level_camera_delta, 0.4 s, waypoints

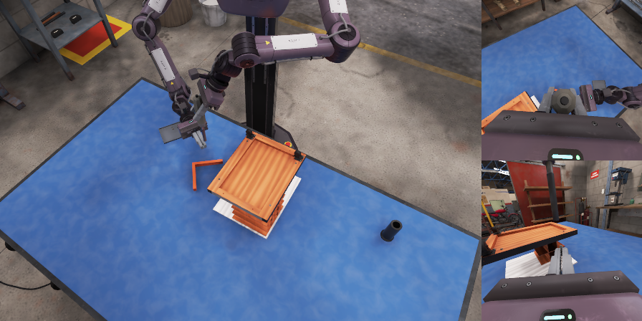R -186 1008 765, 46 8 -89, -89 0 -46, 2. L -177 794 735, -57 80 -16, -29 -1 96, 29. Base. Camera 1186, -3 83 56, 100 4 0

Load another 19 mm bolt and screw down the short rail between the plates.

R509500483499500500502 L495525500499501499471 B500500500
